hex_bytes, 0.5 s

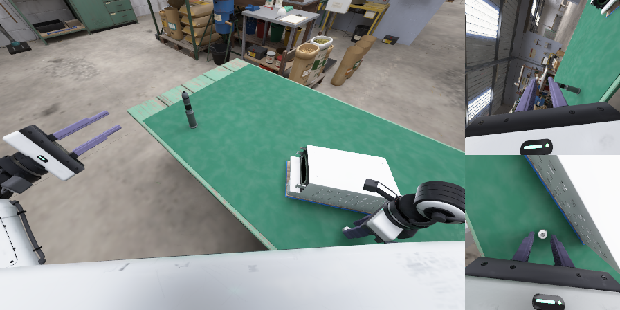R 394 549 98, 0 100 -1, 85 1 52, 44. L -336 291 323, 63 0 78, 36 89 -29, 32. Base. Camera 591, 0 81 59, 100 0 0

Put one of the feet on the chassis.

7FA807925800800800A73800800800800800800BFD800800800
